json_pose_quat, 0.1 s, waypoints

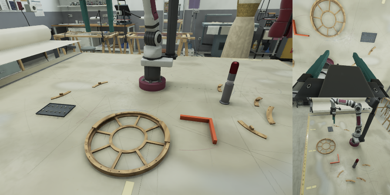R 323 -145 366, 0 0 -100, 0 -100 0, 80. Camera 882 136 418, -85 -17 -49, -19 98 -1
{"arm": {"position": [0.323, -0.145, 0.366], "rotation": [0.000, 1.000, 0.001, 0.002], "gripper": 0.080}}

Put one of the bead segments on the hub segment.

{"arm": {"gripper": 0.040}}
